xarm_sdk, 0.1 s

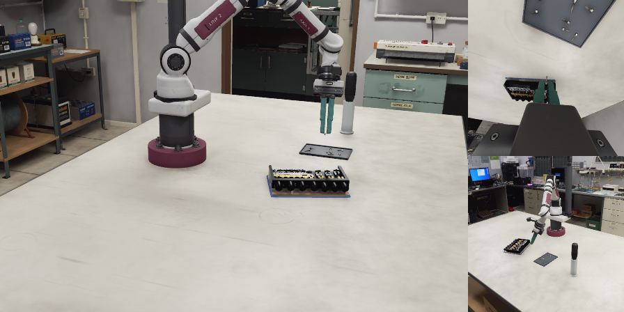R 411 108 106, 8 -42 -90, 96 27 -4, 6. Camera 661 -1350 532, -32 89 -33, 94 34 1
arm.set_servo_cartesian([411.2, 108.4, 106.2, -177.5, 25.5, 106.7])
arm.set_gripper_position(64)

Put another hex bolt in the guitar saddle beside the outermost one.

arm.set_servo_cartesian([411.2, 58.2, 108.5, -176.7, 40.0, 99.1])
arm.set_gripper_position(0)
